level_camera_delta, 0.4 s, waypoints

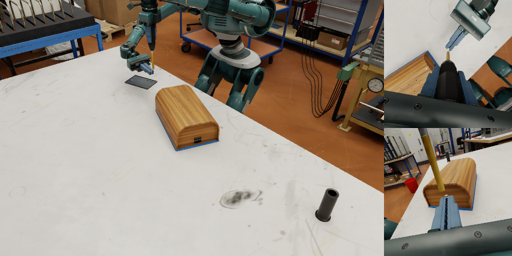R -188 686 1355, 66 16 -74, -75 1 -66, 2. L -171 518 1344, 0 100 0, 41 0 91, 31. Base. Camera 1586, 1 60 80, 100 -1 0

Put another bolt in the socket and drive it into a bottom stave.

R502498499500500500501 L500499500500500500469 B500500500
